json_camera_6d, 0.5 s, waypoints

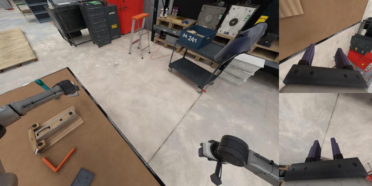R 332 309 472, 0 61 79, -94 -27 20, 32. L -507 -15 730, -38 10 92, -32 -95 -3, 60. Base. Head 20 52. Camera 720, 0 -62 -79
{"right": {"position": [0.332, 0.309, 0.472], "rotation": [-0.338, 0.743, -0.577, -0.941, -0.270, 0.204], "gripper": 0.032}, "left": {"position": [-0.507, -0.015, 0.730], "rotation": [-0.868, 0.303, -0.392, -0.319, -0.947, -0.025], "gripper": 0.060}, "base": [0.000, 0.000, 0.000], "head": [0.350, 0.906]}

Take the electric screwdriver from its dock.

{"right": {"position": [0.332, 0.309, 0.472], "rotation": [-0.338, 0.743, -0.577, -0.941, -0.269, 0.205], "gripper": 0.032}, "left": {"position": [-0.571, -0.016, 0.722], "rotation": [-0.613, 0.755, -0.234, -0.613, -0.640, -0.463], "gripper": 0.060}, "base": [0.000, 0.000, 0.000], "head": [0.348, 0.907]}
